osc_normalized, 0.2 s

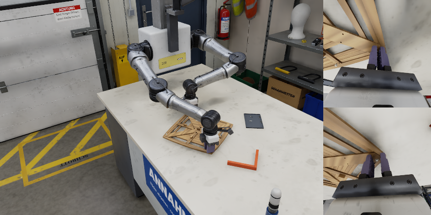R 703 -172 26, 0 -1 -100, 97 -25 0, 19. L 356 -48 25, 0 0 -100, -100 8 0, 6. Base. Camera 1524 -852 896, -77 40 -51, 49 87 -6

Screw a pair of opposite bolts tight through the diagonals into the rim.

[0.000, 0.000, 0.000, 0.000, 0.000, 0.102, 0.64, 0.003, -0.002, 0.047, 0.000, 0.000, 0.000, 0.55, 0.000, 0.000, 0.000]
